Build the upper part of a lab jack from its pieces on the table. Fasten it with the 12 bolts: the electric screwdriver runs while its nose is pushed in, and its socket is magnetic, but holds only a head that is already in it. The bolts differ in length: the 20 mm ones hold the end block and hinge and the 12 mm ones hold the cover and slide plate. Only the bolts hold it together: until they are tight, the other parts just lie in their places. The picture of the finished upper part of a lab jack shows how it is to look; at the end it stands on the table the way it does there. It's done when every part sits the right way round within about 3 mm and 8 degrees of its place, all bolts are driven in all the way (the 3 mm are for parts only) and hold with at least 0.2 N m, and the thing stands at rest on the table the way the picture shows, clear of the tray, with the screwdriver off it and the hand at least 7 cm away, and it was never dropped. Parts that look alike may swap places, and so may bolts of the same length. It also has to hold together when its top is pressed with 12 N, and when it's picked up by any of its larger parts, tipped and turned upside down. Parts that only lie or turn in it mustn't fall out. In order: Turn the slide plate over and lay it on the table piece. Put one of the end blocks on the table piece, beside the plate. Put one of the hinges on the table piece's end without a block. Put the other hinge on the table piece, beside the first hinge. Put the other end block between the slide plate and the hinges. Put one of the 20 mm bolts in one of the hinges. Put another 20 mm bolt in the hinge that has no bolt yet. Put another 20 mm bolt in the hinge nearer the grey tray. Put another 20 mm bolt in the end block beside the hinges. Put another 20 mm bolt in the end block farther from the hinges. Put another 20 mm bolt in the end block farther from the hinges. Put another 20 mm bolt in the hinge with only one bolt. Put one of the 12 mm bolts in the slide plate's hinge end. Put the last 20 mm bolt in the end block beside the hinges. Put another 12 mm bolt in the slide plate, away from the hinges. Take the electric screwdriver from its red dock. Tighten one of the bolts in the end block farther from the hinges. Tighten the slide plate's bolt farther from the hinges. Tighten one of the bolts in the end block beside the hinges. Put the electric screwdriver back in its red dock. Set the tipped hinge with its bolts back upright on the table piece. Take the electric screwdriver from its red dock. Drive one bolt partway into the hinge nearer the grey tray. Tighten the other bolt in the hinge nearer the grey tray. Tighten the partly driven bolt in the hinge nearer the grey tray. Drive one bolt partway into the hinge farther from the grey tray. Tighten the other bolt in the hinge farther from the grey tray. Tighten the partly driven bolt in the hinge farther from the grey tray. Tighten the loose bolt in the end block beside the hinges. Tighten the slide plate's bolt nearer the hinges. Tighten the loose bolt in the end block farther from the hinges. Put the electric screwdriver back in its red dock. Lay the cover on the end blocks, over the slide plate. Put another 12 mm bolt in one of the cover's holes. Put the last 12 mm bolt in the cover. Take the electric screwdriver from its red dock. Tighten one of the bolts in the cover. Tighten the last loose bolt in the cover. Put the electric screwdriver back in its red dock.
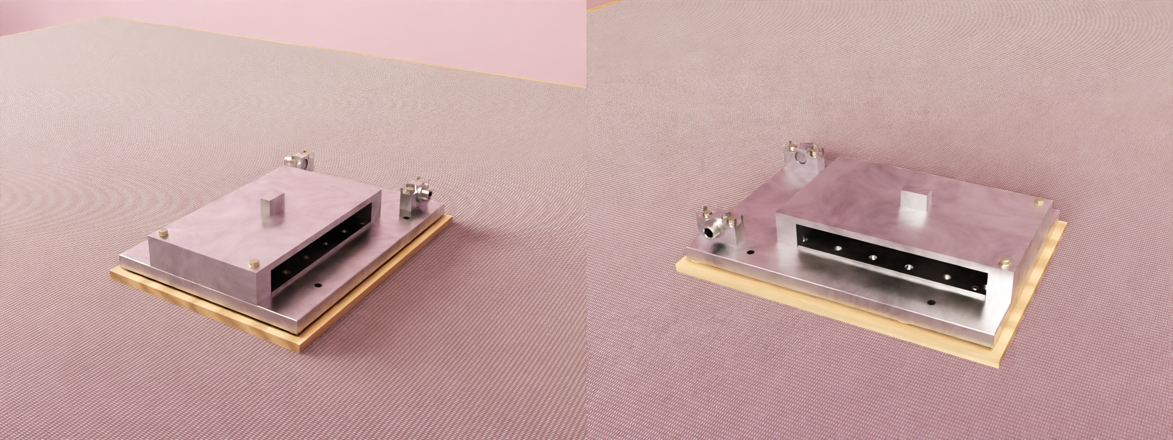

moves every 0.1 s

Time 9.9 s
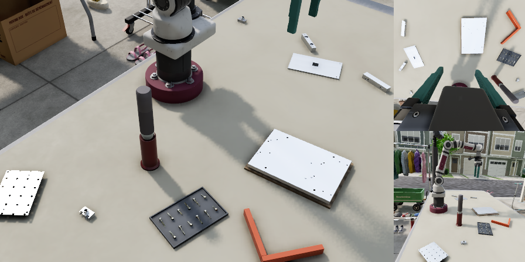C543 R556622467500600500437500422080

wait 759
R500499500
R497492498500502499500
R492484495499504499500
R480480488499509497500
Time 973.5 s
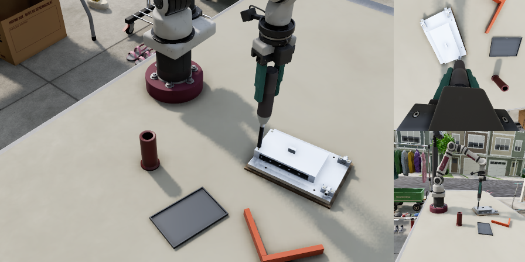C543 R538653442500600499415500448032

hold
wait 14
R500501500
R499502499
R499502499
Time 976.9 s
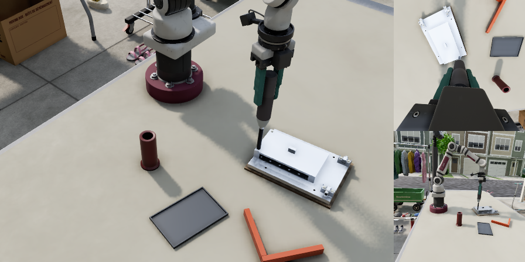C543 R538656442500600499415500448032

hold
R500504500
hold
hold
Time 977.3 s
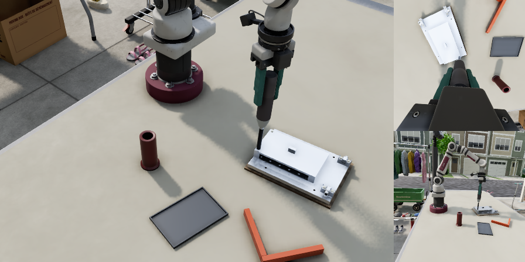C543 R538656442500600499415500448032

hold
hold
hold
hold
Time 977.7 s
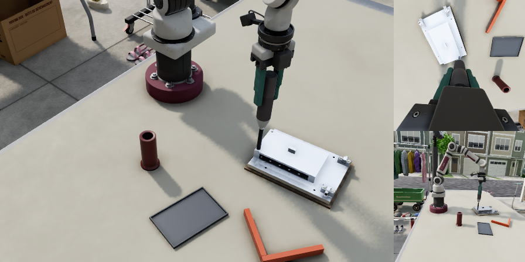C543 R538656442500600499415500448032

hold
hold
hold
hold
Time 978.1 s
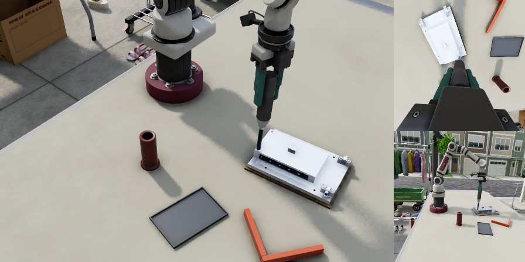C543 R538656442500600499415500448032

R500504500
hold
hold
hold
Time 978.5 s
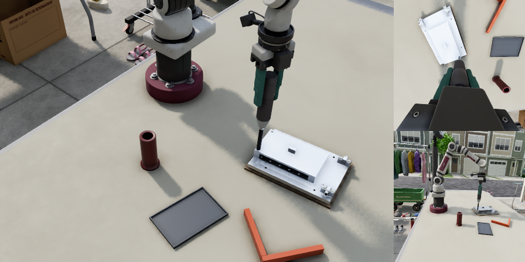C543 R538656442500600499415500448032

hold
hold
R499504500
hold
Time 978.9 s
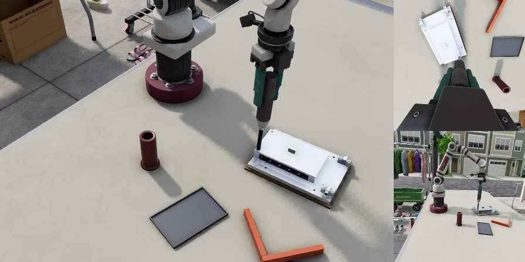C543 R538656441500600499415500448032

hold
hold
hold
hold
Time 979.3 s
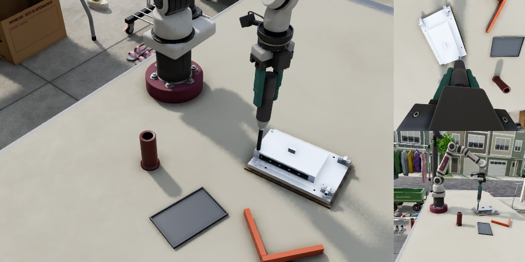C543 R537656441500600499415500448032

hold
hold
R500503500
hold
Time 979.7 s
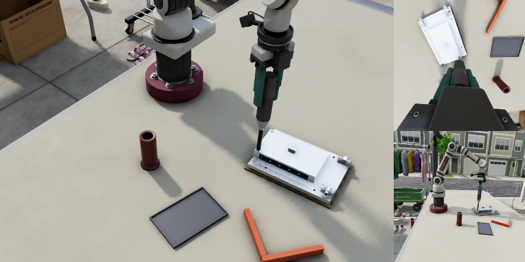C543 R538656442500600499415500448032

hold
hold
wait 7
R500500500
R500496500
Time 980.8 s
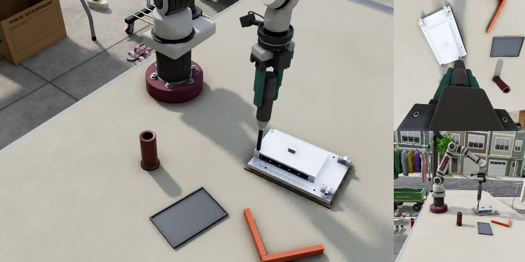C543 R538656442500600499415500448032

R500493500
R499491500
R499486500
R500483500
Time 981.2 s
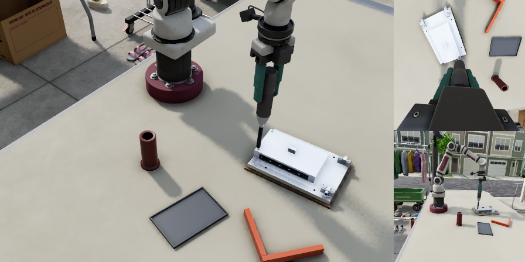C543 R537653442500600499415500448032

R500476499
R496470498
R484466497
R472466496
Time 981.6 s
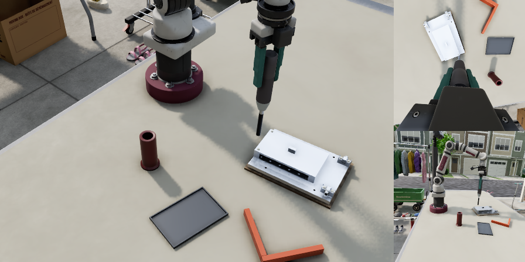C543 R535641441501600500415501448032

R462471495
R456478495
R453483495
R452486495
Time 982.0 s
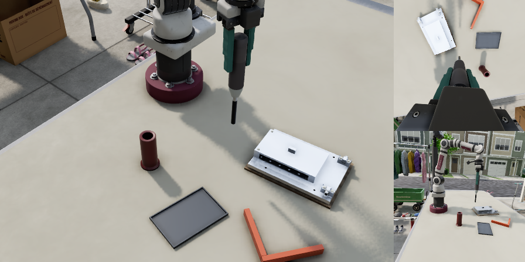C543 R518631439502600499415501448032

R451489496500500502500
R450492497
R449496499
R448500500
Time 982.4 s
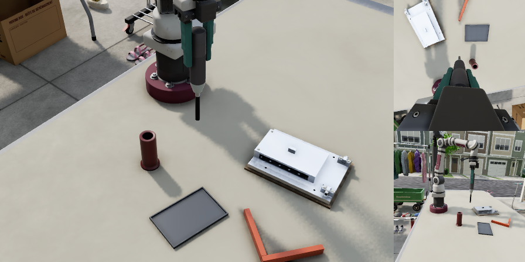C543 R497628437501600499415501448032

R449503501
R451507501
R455512501
R462516501
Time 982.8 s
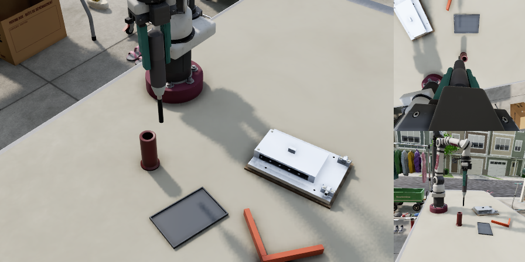C543 R477631437501600499415500448032

R477518501
R491520500
R498525500
R499529501
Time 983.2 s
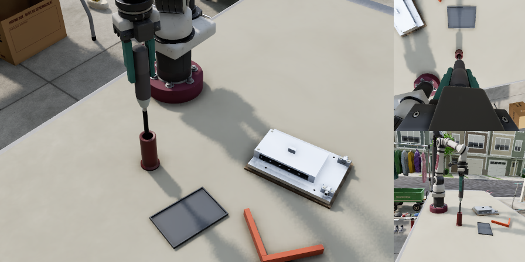C543 R471640437500600499415499448032

R500529501
R500527500
R500526500
R500524502
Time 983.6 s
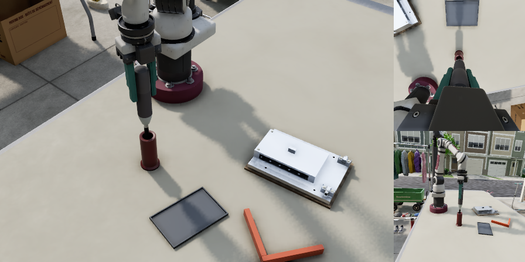C543 R471652437500600499415499448032

R500522501
R500520500
R500518500
R501515500
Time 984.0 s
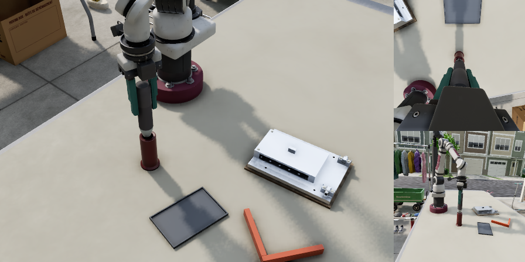C543 R471662438500600499415499448032

R501508500
hold
hold
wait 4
R499500500500500500517
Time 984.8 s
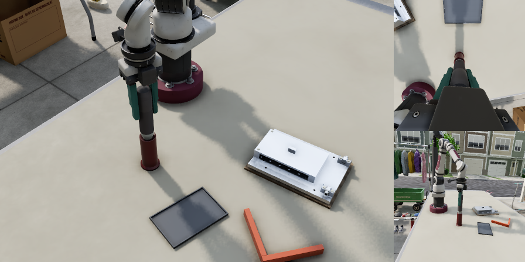C543 R471664438500600499415500448032

hold
hold
hold
R500492500
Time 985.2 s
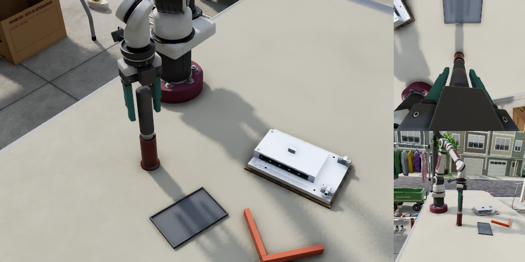C543 R471664438500600499415500448049

R501474500
R501461500
R500458500
R500462501
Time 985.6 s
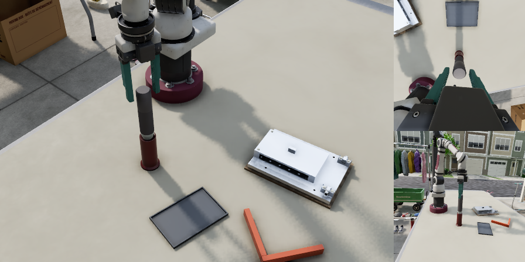C543 R471648438500600498415499448049

R500467501
R501475501
hold
R500497501
